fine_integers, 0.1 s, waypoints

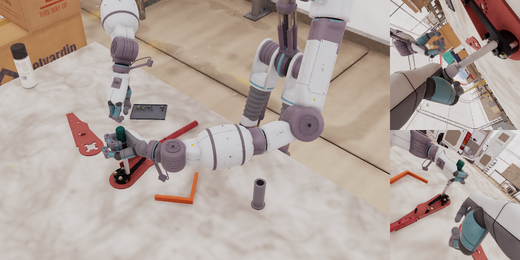R 618 -235 884, 0 0 -100, 91 42 0, 6, tips 24 40 133, 26 77 135, 9 55 92. L 815 -99 946, 88 -47 3, 47 88 -5, 0, tips 47 -77 128, 30 -52 80, 7 -50 80. Base. Camera 1337 900 1970, -52 -54 -66, -70 71 -3
61816,-23533,88361,16918,26432,11,579,2417,3954,13319,2637,7684,13517,893,5462,9239,81540,-9936,94579,3402,15155,-4325,0,4747,-7721,12796,3049,-5180,7965,708,-4996,7996,0,0,0

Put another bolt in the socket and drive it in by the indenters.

61880,-23542,88364,16919,26432,20,574,2411,3937,13316,2635,7682,13511,893,5466,9253,81542,-9926,94206,3402,15205,-4282,0,4614,-7953,12570,3185,-5886,7361,805,-4999,7993,0,35,-2
